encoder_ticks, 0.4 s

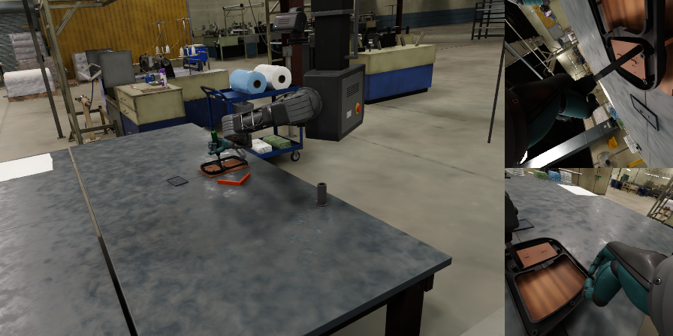R joints 40 30 -40 77 47 -54 27, 670 -171 76, -3 34 -94, 100 8 0, 1, tips 18 35 106, 18 60 108, 7 43 74, -10 40 66. L joints 74 5 -112 68 -2 -83 30, 688 65 144, 57 81 -15, -81 58 3, 0, tips 35 -64 103, 20 -38 68, 6 -37 67, -9 -34 62. Torso joints 341. Base. Camera -609 1517 772, 53 -77 -36, -84 -54 -8
2502,2386,1593,2923,2587,1437,2358,1,18,35,106,18,60,108,7,43,74,-10,40,66,2890,2105,778,2827,2022,1108,2393,0,35,-64,103,20,-38,68,6,-37,67,-9,-34,62,341,0,0,2048

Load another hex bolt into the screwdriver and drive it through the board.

2502,2386,1593,2922,2587,1438,2358,1,18,35,106,18,60,108,6,43,74,-10,40,66,2889,2177,846,2861,2091,1214,2411,0,34,-65,103,20,-47,57,5,-46,58,-10,-42,54,341,0,0,2048
